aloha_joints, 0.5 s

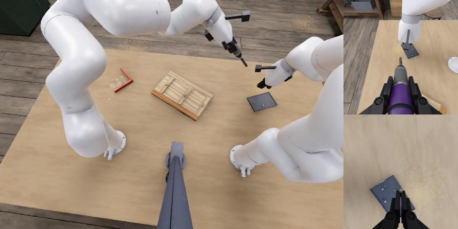R joints 130 6 -148 143 20 46 -114, 433 -415 116, 3 20 -98, 99 -16 0, 2. L joints 59 15 -17 99 53 46 -78, 470 -182 314, 0 -71 -71, -100 0 0, 29. Camera -100 7 785, 41 5 -91, 12 -99 0
[1.029, 0.256, -0.300, 1.722, 0.924, 0.802, -1.358, 0.33, 2.261, 0.104, -2.576, 2.490, 0.355, 0.804, -1.983, 0.02]

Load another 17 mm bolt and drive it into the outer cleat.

[1.028, 0.255, -0.300, 1.723, 0.926, 0.802, -1.359, 0.00, 2.181, -0.075, -2.614, 2.286, 0.625, 1.139, -2.306, 0.00]
